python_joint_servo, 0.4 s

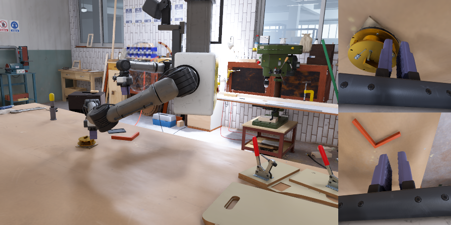R joints 87 60 -83 106 94 -97 66, 490 -330 264, -8 3 -100, -34 -94 0, 14. L joints 62 7 -74 71 60 -91 84, 566 -17 65, 1 0 -100, -42 91 0, 11. Torso joints 315. Base. Camera -160 1422 557, 20 -95 -22, -98 -21 1
right.servo_j([1.522, 1.048, -1.442, 1.842, 1.649, -1.698, 1.148])
right.gripper.move(0.014)
left.servo_j([1.086, 0.123, -1.295, 1.233, 1.049, -1.588, 1.469])
left.gripper.move(0.011)
torso.move(0.315)
base.move(0.000, 0.000, 0.000)

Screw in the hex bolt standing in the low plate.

right.servo_j([1.524, 1.049, -1.441, 1.843, 1.651, -1.701, 1.148])
left.servo_j([1.041, 0.065, -1.185, 1.165, 0.950, -1.642, 2.231])
left.gripper.move(0.014)
torso.move(0.314)
